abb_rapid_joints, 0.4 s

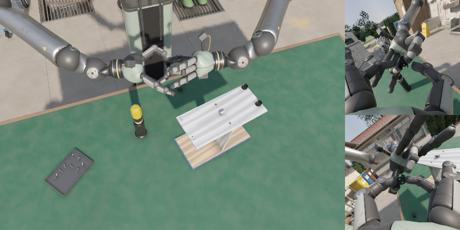R joints -6 58 -33 120 -18 29 151, 383 -62 1040, 26 97 0, 85 -23 -47, 15, tips 0 -20 129, 23 88 140, 0 13 130, -23 82 143. L joints 27 36 -51 102 -49 30 89, 380 -73 1041, -23 -97 -5, -85 22 -49, 35, tips 0 27 129, 23 -102 129, 0 -25 131, -23 -103 129. Torso joints 842. Base. Camera 863 -233 1634, -46 18 -87, 33 94 2
T_ROB_R: MoveAbsJ [-5.9,57.7,-33.5,119.8,-18.0,28.6,151.1], vmax, fine, tool0;
T_ROB_R: g_MoveTo 15.4;
T_ROB_R: Set_thumb [0.0,-20.0,128.5];
T_ROB_R: Set_index [23.0,88.1,140.4];
T_ROB_R: Set_middle [0.0,13.1,130.4];
T_ROB_R: Set_ring [-23.0,82.5,142.8];
T_ROB_L: MoveAbsJ [27.1,35.6,-51.0,102.3,-48.8,30.4,89.5], vmax, fine, tool0;
T_ROB_L: g_MoveTo 35.1;
T_ROB_L: Set_thumb [0.0,27.3,129.0];
T_ROB_L: Set_index [23.0,-102.3,129.2];
T_ROB_L: Set_middle [0.0,-25.5,130.9];
T_ROB_L: Set_ring [-23.0,-102.7,129.1];
Set_torso [841.8];
Set_base [0.0,0.0,0.0];

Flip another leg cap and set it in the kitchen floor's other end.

T_ROB_R: g_MoveTo 0.6;
T_ROB_R: Set_thumb [0.0,-17.1,127.4];
T_ROB_R: Set_index [23.0,87.8,140.6];
T_ROB_R: Set_middle [0.0,8.3,127.8];
T_ROB_R: Set_ring [-23.0,82.8,142.9];
T_ROB_L: MoveAbsJ [26.9,35.4,-51.0,102.5,-48.6,30.0,89.6], vmax, fine, tool0;
T_ROB_L: g_MoveTo 25.9;
T_ROB_L: Set_thumb [0.0,20.3,129.0];
T_ROB_L: Set_index [23.0,-101.9,129.7];
T_ROB_L: Set_middle [0.0,-20.0,131.0];
T_ROB_L: Set_ring [-23.0,-102.1,129.1];
